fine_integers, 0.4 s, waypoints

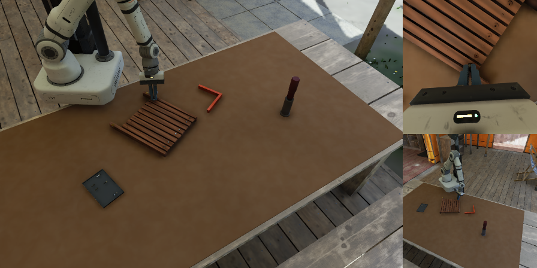R 88 398 802, 36 4 -93, 12 -99 1, 6. Base. Camera 1133 662 1849, -62 -2 -78, -4 100 1
8768,39838,80191,-30696,-1894,-5685,592,0,0,0

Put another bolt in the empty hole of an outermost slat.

8785,39840,80102,-30715,-1902,-5669,2092,127,4,-1
